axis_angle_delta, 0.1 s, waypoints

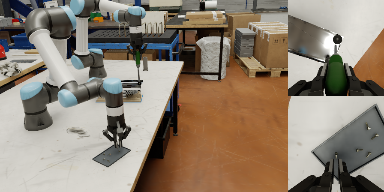R 585 -589 43, 0 0 -100, -87 -50 0, 8. L 519 39 276, 2 0 -100, 87 50 1, 30. Camera 982 -1584 703, -24 89 -38, 97 24 -4

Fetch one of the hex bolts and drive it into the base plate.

right position: 0.0 0.0 0.0; rotation: 0.78 -0.47 -0.41 0.4; gripper: 0.9
left position: 0.0 0.0 -0.4; rotation: -0.08 -0.93 -0.36 0.1; gripper: 0.0
